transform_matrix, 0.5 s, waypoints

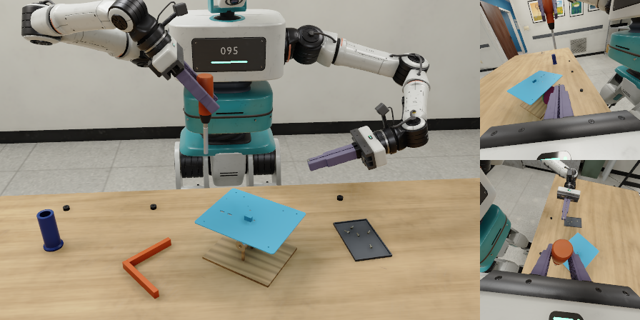R 417 -56 1118, -3 62 -78, 100 5 0, 37. L 413 193 943, 0 -95 -31, -100 0 0, 2. Base. Camera 1356 -65 1503, -87 7 -50, 8 100 0
right matrix: -0.042 0.999 -0.034 0.417 0.780 0.054 0.624 -0.056 0.625 0.000 -0.781 1.118; gripper: 0.037
left matrix: -0.001 -1.000 -0.005 0.413 -0.310 0.005 -0.951 0.193 0.951 0.001 -0.310 0.943; gripper: 0.002
base: 0.000 0.000 0.000

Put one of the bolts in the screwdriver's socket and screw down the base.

right matrix: -0.132 0.985 -0.112 0.414 0.760 0.173 0.626 0.068 0.636 -0.003 -0.771 1.116; gripper: 0.028
left matrix: 0.000 -1.000 -0.003 0.412 -0.306 0.003 -0.952 0.190 0.952 0.001 -0.306 0.943; gripper: 0.000
